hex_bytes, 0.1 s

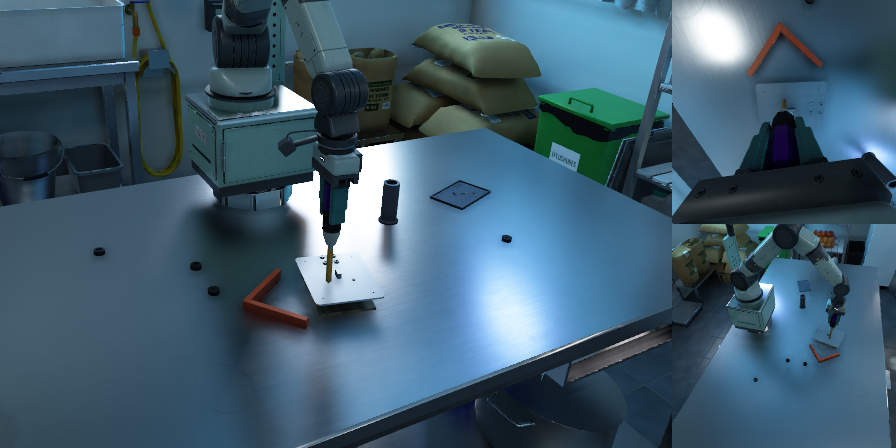R 25 562 1122, 0 100 0, -42 0 91, 32. Camera 749, 3 46 89, 100 -6 0

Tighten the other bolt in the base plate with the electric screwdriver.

800800800800800800FFF
